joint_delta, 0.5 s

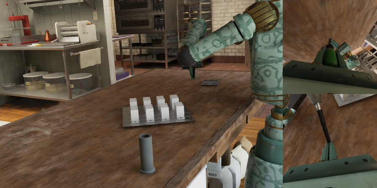R joints 70 30 -68 54 145 -108 112, 527 -174 82, -35 60 -72, 87 50 0, 1. L joints 69 14 -65 108 81 -95 -10, 473 -78 212, 30 -50 -81, 78 -35 51, 34. Torso joints 301. Base. Camera -202 1546 476, 52 -82 -25, -85 -52 -7

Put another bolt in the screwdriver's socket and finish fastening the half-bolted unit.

R500500501500507497500499 L502504502503506499500467
